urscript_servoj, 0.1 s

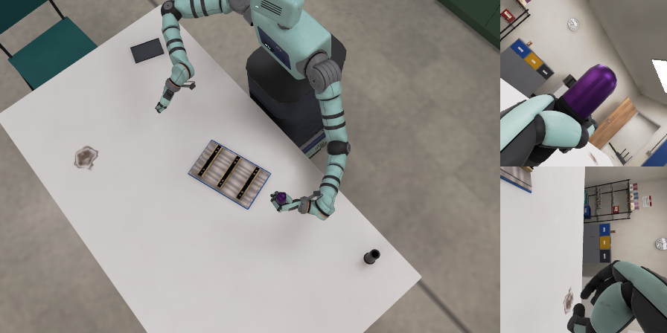R joints 72 58 -66 111 50 -85 58, 596 -191 179, 41 -45 -79, 83 55 11, 3, tips 15 28 91, 15 51 91, 5 36 62. L joints 22 43 32 74 149 -89 44, 506 435 282, 8 -99 13, -99 -9 -7, 0, tips 30 -54 86, 16 -28 64, 5 -26 63. Torso joints 221. Base. Camera 830 810 1909, -19 -29 -94, -76 64 -5
servoj([1.2513, 1.0120, -1.1434, 1.9394, 0.8685, -1.4760, 1.0157]) # right
rq_move(247) # right
set_thumb([0.015, 0.028, 0.091]) # right
set_index([0.015, 0.051, 0.091]) # right
set_middle([0.005, 0.036, 0.062]) # right
servoj([0.3811, 0.7534, 0.5521, 1.2916, 2.6089, -1.5610, 0.7732]) # left
rq_move(255) # left
set_thumb([0.030, -0.054, 0.086]) # left
set_index([0.016, -0.028, 0.064]) # left
set_middle([0.005, -0.026, 0.063]) # left
set_torso([0.221])
set_base([0.000, 0.000, 0.0000])

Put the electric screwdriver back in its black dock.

servoj([1.2568, 1.0014, -1.1452, 1.9376, 0.8729, -1.4908, 1.0203]) # right
rq_move(248) # right
servoj([0.3843, 0.7592, 0.5537, 1.2735, 2.6177, -1.5742, 0.7690]) # left
set_thumb([0.028, -0.064, 0.080]) # left
set_index([0.018, -0.037, 0.041]) # left
set_middle([0.005, -0.039, 0.047]) # left
set_base([0.000, 0.022, -0.0002])
